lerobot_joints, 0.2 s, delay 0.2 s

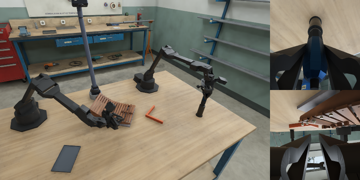R joints 42 42 80 84 52 -113, 400 47 75, -16 91 -39, -99 -17 0, 14. L joints -11 25 66 -8 79 40, 558 598 165, 13 16 -98, -78 63 0, 27. Camera 1048 -253 751, -72 43 -54, 49 87 4
{"right_j1.pos": 41.8, "right_j2.pos": 41.5, "right_j3.pos": 80.2, "right_j4.pos": 84.3, "right_j5.pos": 51.6, "right_j6.pos": -113.0, "right_grip.pos": 21, "left_j1.pos": -11.4, "left_j2.pos": 25.3, "left_j3.pos": 66.5, "left_j4.pos": -7.7, "left_j5.pos": 79.2, "left_j6.pos": 40.3, "left_grip.pos": 41}

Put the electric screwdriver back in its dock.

{"right_j1.pos": 41.8, "right_j2.pos": 41.5, "right_j3.pos": 80.2, "right_j4.pos": 84.3, "right_j5.pos": 51.6, "right_j6.pos": -113.0, "right_grip.pos": 21, "left_j1.pos": -11.4, "left_j2.pos": 25.3, "left_j3.pos": 67.2, "left_j4.pos": -7.8, "left_j5.pos": 78.2, "left_j6.pos": 40.4, "left_grip.pos": 34}
